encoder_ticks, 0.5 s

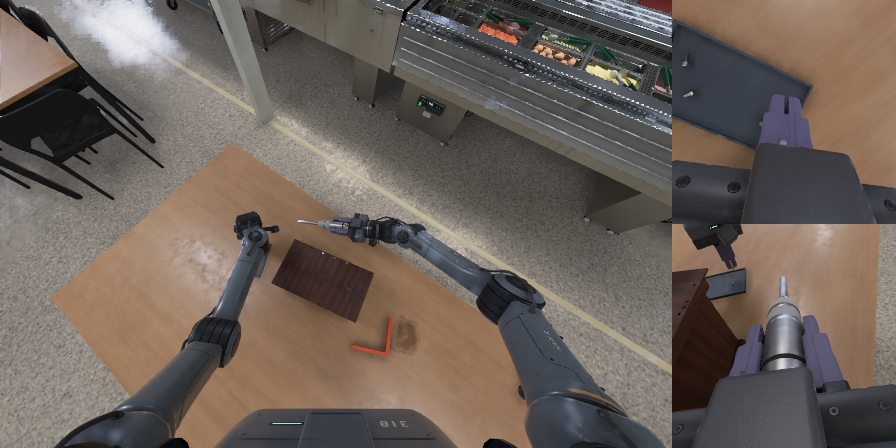R joints 39 26 -75 63 -19 26 33, 527 3 153, 25 90 -36, 96 -26 0, 34. L joints 16 7 -12 62 36 -78 66, 491 348 53, -2 29 -96, 100 4 -1, 2. Torso joints 589. Base. Head 0 68. Camera 217 0 937, 37 0 -93, 0 -100 0
2487,2349,1199,2768,1829,2345,2420,34,2225,2123,1917,2757,2456,1160,2803,2,589,0,0,2048,2049,2821

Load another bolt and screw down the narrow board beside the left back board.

2487,2349,1199,2767,1830,2348,2420,0,2312,2060,1883,2693,2411,1151,2776,0,589,0,0,2048,2049,2821
